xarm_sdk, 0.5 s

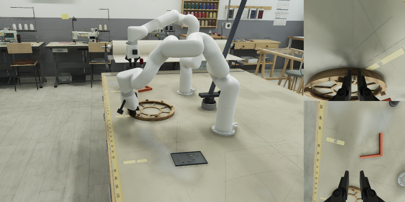R 469 -431 231, 0 0 -100, -97 -25 0, 24. L 543 89 46, -22 -28 -93, 69 -72 5, 12. Camera 728 1462 645, -20 -91 -35, -98 21 2
right.set_servo_cartesian([469.2, -430.9, 230.6, -179.7, 0.1, -75.3])
right.set_gripper_position(230)
left.set_servo_cartesian([543.4, 89.3, 45.6, 176.8, 20.8, 42.6])
left.set_gripper_position(118)

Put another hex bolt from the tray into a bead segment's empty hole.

right.set_servo_cartesian([469.2, -431.0, 230.7, -179.7, 0.1, -75.3])
left.set_servo_cartesian([521.6, 81.1, 90.6, 177.5, 20.8, 42.9])
